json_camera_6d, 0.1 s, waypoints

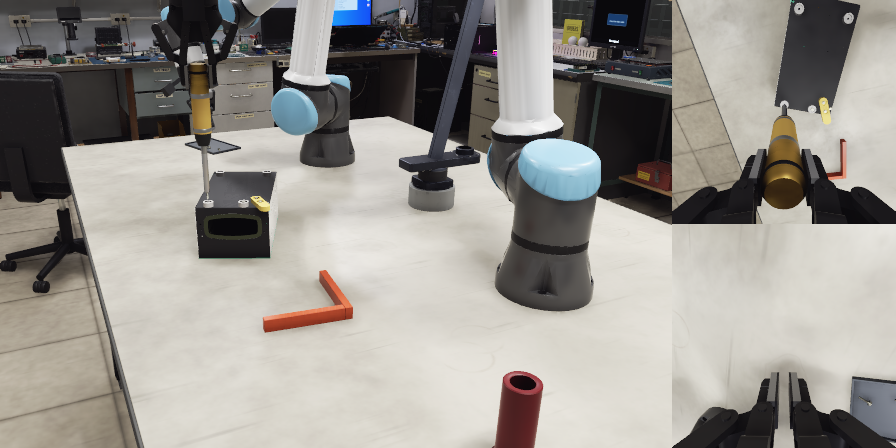R -337 -270 1676, 27 95 14, -59 5 81, 8. L -220 -243 1022, -1 93 37, 98 -7 19, 30. Camera 471, 1 -93 -36
{"right": {"position": [-0.337, -0.270, 1.676], "rotation": [-0.762, 0.298, -0.575, -0.590, 0.046, 0.806], "gripper": 0.008}, "left": {"position": [-0.220, -0.243, 1.022], "rotation": [-0.197, -0.362, 0.911, 0.980, -0.065, 0.186], "gripper": 0.030}}

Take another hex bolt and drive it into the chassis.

{"right": {"position": [-0.357, -0.284, 1.767], "rotation": [-0.914, 0.321, -0.247, -0.324, -0.216, 0.921], "gripper": 0.009}, "left": {"position": [-0.220, -0.244, 1.022], "rotation": [-0.188, -0.362, 0.913, 0.982, -0.062, 0.178], "gripper": 0.000}}
